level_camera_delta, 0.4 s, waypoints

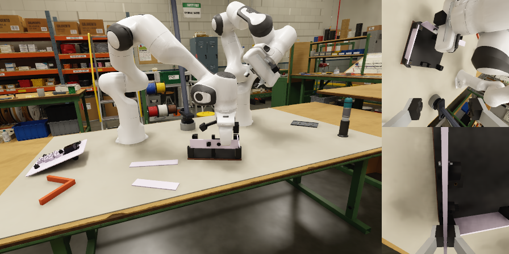R 131 322 843, 2 98 18, 15 -19 97, 3. L 274 85 985, -67 71 -22, -67 -70 -22, 60. Camera 1172, -2 29 96, 100 5 0

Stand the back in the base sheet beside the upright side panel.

R500501505487500501497 L500500500500500500500
